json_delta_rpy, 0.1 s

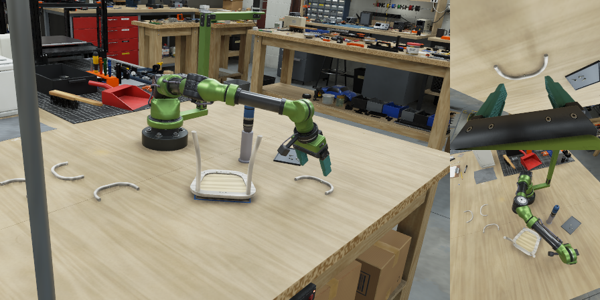R 574 112 72, 4 49 -87, -99 12 2, 80. Camera 1207 -1032 596, -62 70 -36, 73 68 6

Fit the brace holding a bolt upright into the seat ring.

{"arm": {"position": {"x": 0.0, "y": 0.4, "z": -5.7}, "rotation": {"roll": 0.0, "pitch": -0.2, "yaw": 0.0}}}
